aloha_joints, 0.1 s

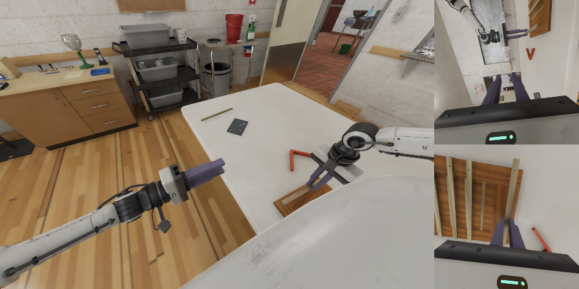R joints 70 114 -100 124 -100 62 104, 212 -497 73, 0 0 -100, 100 -3 0, 13. L joints 61 28 -97 101 19 18 -50, 369 -168 216, 0 -100 -1, -1 1 -100, 30. Torso joints 378. Base. Head -28 46. Camera 141 -37 588, 61 -33 -72, -47 -88 0
[1.057, 0.486, -1.691, 1.762, 0.332, 0.308, -0.878, 0.24, 1.229, 1.982, -1.752, 2.159, -1.741, 1.082, 1.807, 0.10, 0.378, 0.000, 0.000, 0.000, -0.488, 0.802]

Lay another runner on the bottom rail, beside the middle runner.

[1.060, 0.485, -1.693, 1.757, 0.332, 0.313, -0.875, 0.24, 1.229, 1.978, -1.750, 2.158, -1.741, 1.085, 1.809, 0.00, 0.378, -0.036, 0.000, 0.002, -0.488, 0.803]
